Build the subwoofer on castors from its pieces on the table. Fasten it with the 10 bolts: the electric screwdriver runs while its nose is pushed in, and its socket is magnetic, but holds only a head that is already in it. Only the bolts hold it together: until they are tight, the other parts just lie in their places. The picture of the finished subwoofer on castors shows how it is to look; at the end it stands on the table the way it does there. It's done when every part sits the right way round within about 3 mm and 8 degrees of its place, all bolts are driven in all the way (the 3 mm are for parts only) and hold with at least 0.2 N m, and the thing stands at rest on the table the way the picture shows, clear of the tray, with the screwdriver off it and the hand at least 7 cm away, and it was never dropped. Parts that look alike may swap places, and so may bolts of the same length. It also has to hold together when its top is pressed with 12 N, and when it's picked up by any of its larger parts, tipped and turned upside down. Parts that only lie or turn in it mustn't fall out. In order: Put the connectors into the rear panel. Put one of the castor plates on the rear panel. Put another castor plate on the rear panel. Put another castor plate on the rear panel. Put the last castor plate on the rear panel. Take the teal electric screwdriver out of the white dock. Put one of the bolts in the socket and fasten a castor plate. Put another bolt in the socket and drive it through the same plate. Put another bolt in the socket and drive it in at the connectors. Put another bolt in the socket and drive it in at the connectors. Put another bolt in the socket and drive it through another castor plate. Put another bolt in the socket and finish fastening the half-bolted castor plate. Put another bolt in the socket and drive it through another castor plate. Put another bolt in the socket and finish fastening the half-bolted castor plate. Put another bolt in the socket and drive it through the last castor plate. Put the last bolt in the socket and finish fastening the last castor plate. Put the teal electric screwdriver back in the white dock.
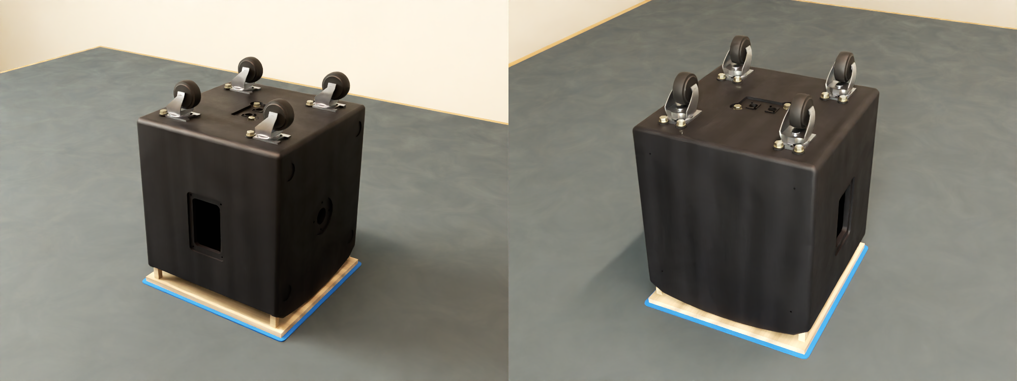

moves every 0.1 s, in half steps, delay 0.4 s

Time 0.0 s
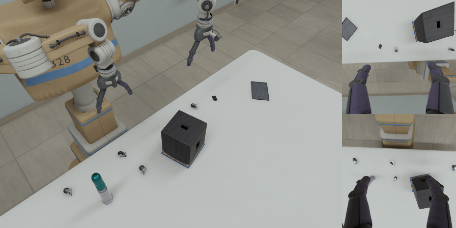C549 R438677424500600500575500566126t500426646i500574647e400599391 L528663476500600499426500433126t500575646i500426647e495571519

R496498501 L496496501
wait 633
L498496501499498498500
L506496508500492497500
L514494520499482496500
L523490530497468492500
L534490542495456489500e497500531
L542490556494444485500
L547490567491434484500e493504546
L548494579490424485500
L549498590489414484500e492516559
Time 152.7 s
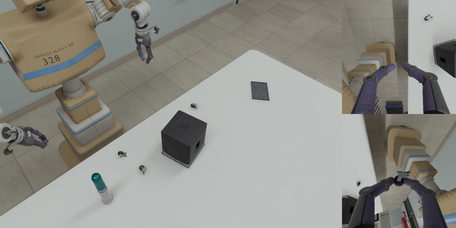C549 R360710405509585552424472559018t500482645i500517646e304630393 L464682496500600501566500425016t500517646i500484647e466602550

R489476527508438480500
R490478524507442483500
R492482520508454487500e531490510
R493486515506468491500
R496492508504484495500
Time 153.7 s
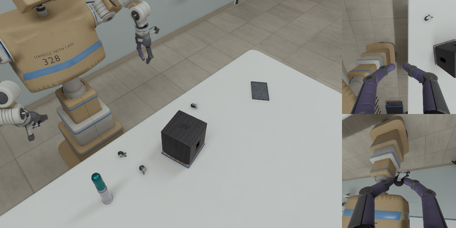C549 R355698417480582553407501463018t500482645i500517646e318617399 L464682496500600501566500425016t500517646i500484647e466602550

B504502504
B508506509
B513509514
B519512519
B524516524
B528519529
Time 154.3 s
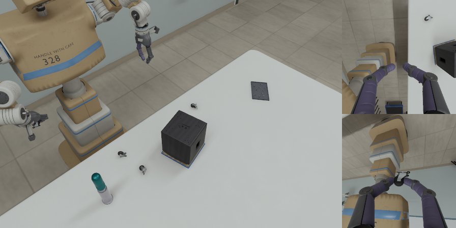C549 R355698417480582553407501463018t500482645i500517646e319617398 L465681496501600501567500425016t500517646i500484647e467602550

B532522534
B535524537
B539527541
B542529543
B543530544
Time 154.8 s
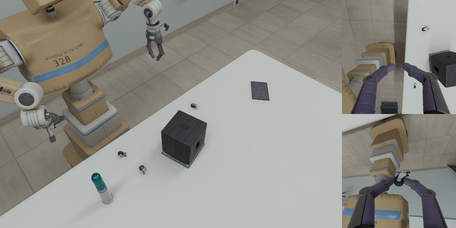C549 R375698415476582552410501456018t500482645i500517646e341617393 L478681502500600501572500431016t500517646i500484647e476602556

B544530546
B546532548
B545532548
B544531547
B544530546
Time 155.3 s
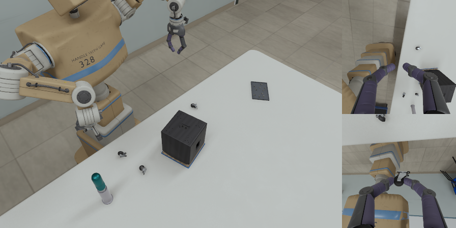C549 R414699414468582548418501443018t500482645i500517646e383617388 L504682515500600501582501442016t500517646i500484647e493602568

B542529544
R498498501 B540528541
B537526539
B534523536
B531521532
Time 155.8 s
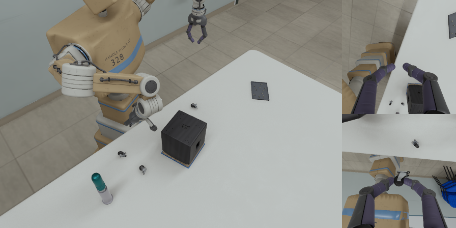C549 R459698421460582541429501429018t500482645i500517646e433617389 L529682536500600501590500457016t500517646i500484647e510602587

B526518527
B521514522
B517511517
R494498499502500499500 B512508512
B506504507
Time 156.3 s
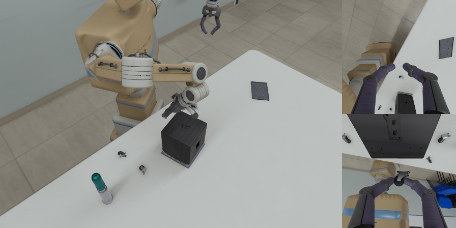C549 R494698431455582535439501420018t500482645i500517646e472617396 L547682556500600501595500470016t500517646i500484647e521602603

hold
hold
hold
hold
hold
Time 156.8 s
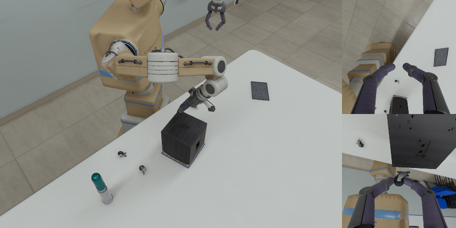C549 R508698437453582533444502417018t500482645i500517646e488617401 L554682564500600501597500476016t500517646i500484647e525602610

hold
hold
hold
hold
hold
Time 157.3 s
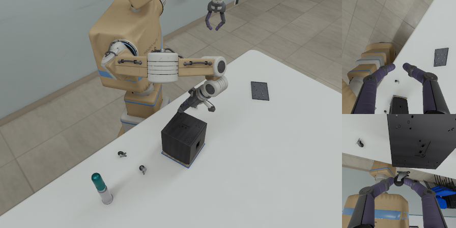C549 R507698437453582533444502417018t500482645i500517646e488617401 L554682564500600501597500476016t500517646i500484647e525602609

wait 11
R497498502
R499500508500498500500
R498506514
R498518511
R496530505
R496532501
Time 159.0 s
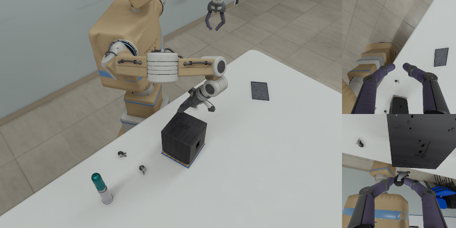C549 R507698437453582533444502417018t500482645i500517646e488617401 L553682564500600501597500476016t500517646i500484647e525602609

R496524501499500498500
hold
R497502502
hold
R498498501
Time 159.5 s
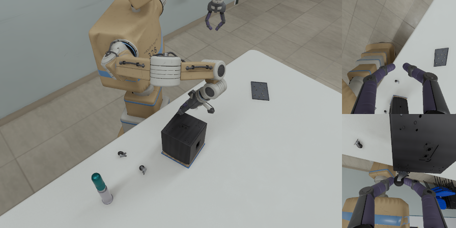C549 R507703439453582533445502416018t500482645i500517646e490621401 L554682564500600501597500476016t500517646i500484647e525602609

hold
hold
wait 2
Ri500478491
hold
hold
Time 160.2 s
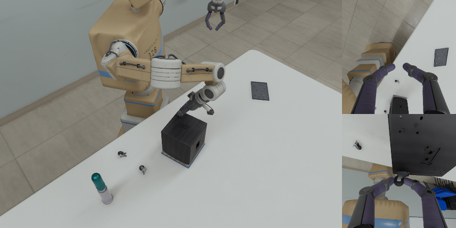C549 R507706439453582532445502416018t500482645i500517646e490622400 L553682564500600501597500476016t500517646i500484647e525602609

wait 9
R498502501500498500500
R500506500
R501508502501498502500
R500506500
R498504501
R498504501
R497504500
R497504500
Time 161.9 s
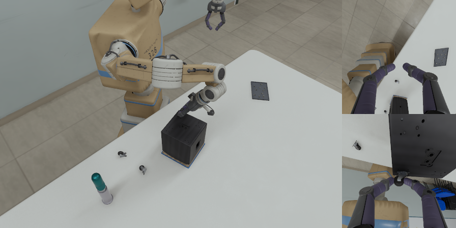C549 R508707439452582532446502416018t500482645i500517646e491622401 L553682564500600501597500476016t500517646i500484647e525602609

R498498501
hold
hold
R496498501
hold
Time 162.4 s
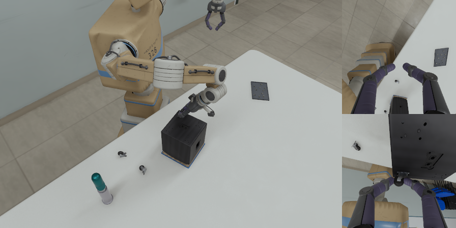C549 R508709439452582532446502416018t500482645i500517646e492623401 L553682564500600501597500476016t500517646i500484647e525602609

hold
Rt500516493
hold
hold
hold
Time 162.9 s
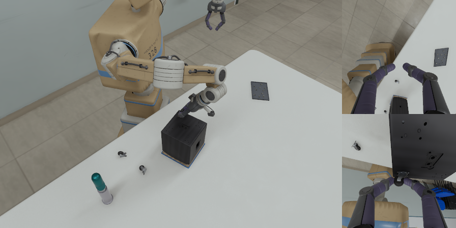C549 R508709439452582532446502416018t500482645i500517646e492623401 L553682564500600501597500476016t500517646i500484647e525602609

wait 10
R496498501
R494498499
R494498499
R496498501
R497500502
hold
hold
hold
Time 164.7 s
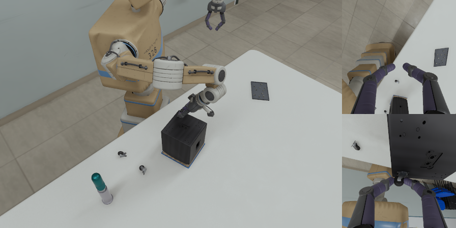C549 R507709439452582532446502416018t500482645i500517646e492623401 L553682564500600501597500476016t500517646i500484647e525602609

R497498500
hold
hold
hold
hold
Re506516498
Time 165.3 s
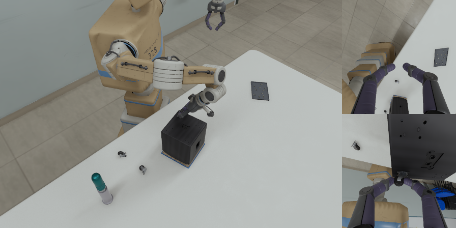C549 R507709439452582532446502416018t500482645i500517646e492624401 L553682564500600501597500476016t500517646i500484647e525602609

hold
hold
hold
hold
hold
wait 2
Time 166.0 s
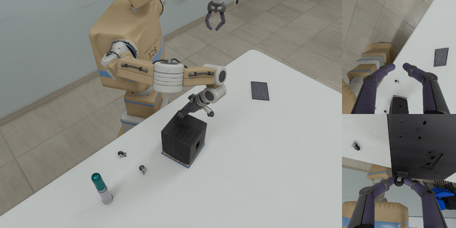C549 R507709439452582532446502416018t500482645i500517646e492625400 L554682564500600501597500476016t500517646i500484647e525602609

hold
hold
hold
hold
hold
hold
hold
hold
hold
hold
hold
hold
hold
hold
hold
hold
hold
Ri500477490
hold
hold
hold
hold
hold
hold
hold
hold
Rt500515494
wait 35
Rt500509497i500487495
Rt500501500i500499500
Rt500498500i500502500
Rt500496500i500504500
Rt500493500i500508500
Rt500492500i500508500
Rt500496500
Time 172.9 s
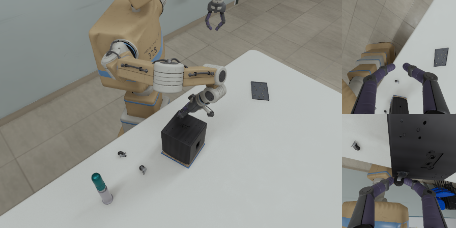C549 R507709439452582532446502416019t500481646i500517646e492625400 L553682564500600501597500476016t500517646i500484647e525602609

R498498501i500502500
R498492501 L502502499500504497500
R503480500 L513514494501510492500
R504466499 L527530486503518483500t500502500i500498500
R503456498 L544548479503528473500
